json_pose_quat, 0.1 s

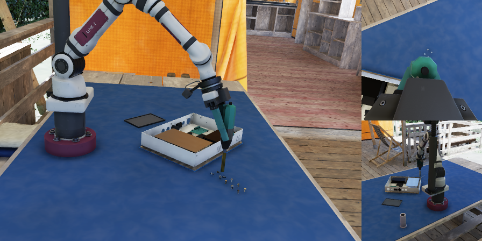R 501 -182 150, 39 -24 -89, -51 -86 1, 34. Camera 282 -1167 557, 7 93 -35, 100 -5 8
{"arm": {"position": [0.501, -0.182, 0.150], "rotation": [0.065, 0.938, -0.257, 0.224], "gripper": 0.034}}

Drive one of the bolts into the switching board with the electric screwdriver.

{"arm": {"position": [0.498, -0.183, 0.151], "rotation": [0.065, 0.937, -0.260, 0.224], "gripper": 0.000}}
